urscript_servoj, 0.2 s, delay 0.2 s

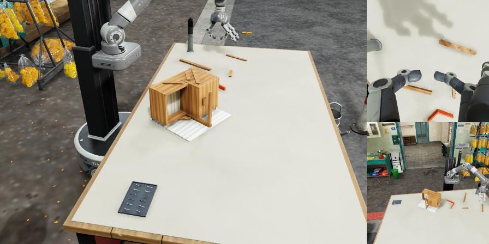R joints -48 42 -20 67 -13 88 8, 600 391 131, 0 -3 -100, 100 -8 0, 27, tips 0 -26 158, 30 124 157, 0 24 160, -30 124 157. Torso joints 597. Base. Camera 1094 -1647 855, -28 79 -55, 94 34 0
servoj([-0.8311, 0.7386, -0.3449, 1.1613, -0.2351, 1.5398, 0.1361])
rq_move(210)
set_thumb([0.000, -0.026, 0.158])
set_index([0.030, 0.124, 0.157])
set_middle([0.000, 0.024, 0.160])
set_ring([-0.030, 0.124, 0.157])
set_torso([0.597])
set_base([0.000, 0.000, 0.0000])

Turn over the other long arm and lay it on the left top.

servoj([-0.8177, 0.8350, -0.2550, 1.0675, -0.3570, 1.4929, -0.2389])
set_base([0.000, 0.000, 0.0006])
